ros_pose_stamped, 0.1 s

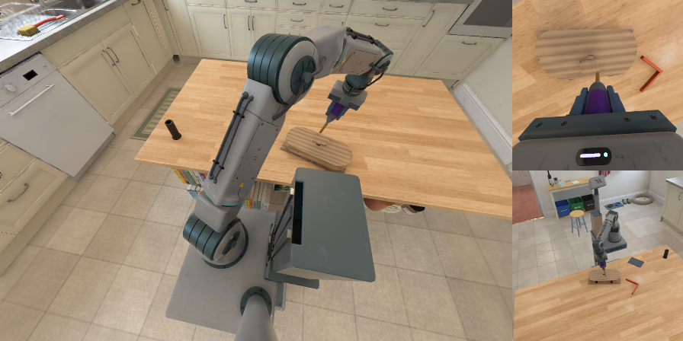R -273 -512 211, 9 -16 -98, 94 -30 14, 34. Base. Head -80 58. Camera -65 82 668, 9 -52 -85, -99 -17 0
pose: {position: {x: -0.2731, y: -0.5116, z: 0.2111}, orientation: {x: 0.805, y: 0.585, z: -0.010, w: 0.094}}
gripper: {position: 0.0344}
base: {forward: 0.0000, left: 0.0000, turn_left: 0.000}
head: {pan: -1.398, tilt: 1.014}

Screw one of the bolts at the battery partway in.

pose: {position: {x: -0.2843, y: -0.4980, z: 0.2244}, orientation: {x: 0.811, y: 0.584, z: -0.007, w: 0.036}}
gripper: {position: 0.0244}
base: {forward: 0.0001, left: 0.0000, turn_left: 0.000}
head: {pan: -1.395, tilt: 1.014}
